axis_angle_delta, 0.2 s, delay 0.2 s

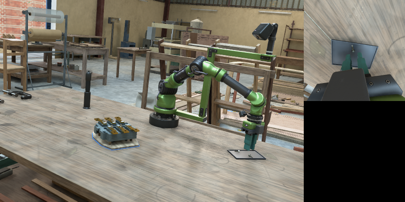R 110 520 48, 1 0 -100, 90 -43 1, 20. Camera 1481 820 532, -83 -51 -23, -54 83 10

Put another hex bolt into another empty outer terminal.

position: -0.1 0.1 -0.7; rotation: 0.82 0.58 -0.04 0.3
